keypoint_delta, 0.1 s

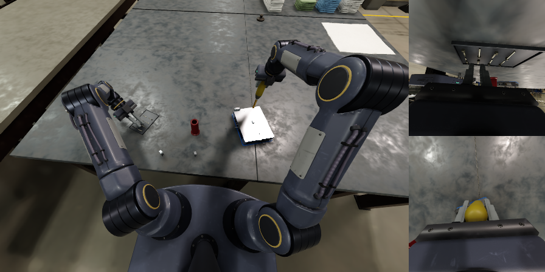R 277 496 581, 4 93 37, 99 0 -10, 34. L -345 662 472, 61 70 -36, 51 0 86, 13. Base. Camera 692, 0 86 51, 100 0 0

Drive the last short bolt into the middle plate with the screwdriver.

R499507500534499497467499504 L500500500
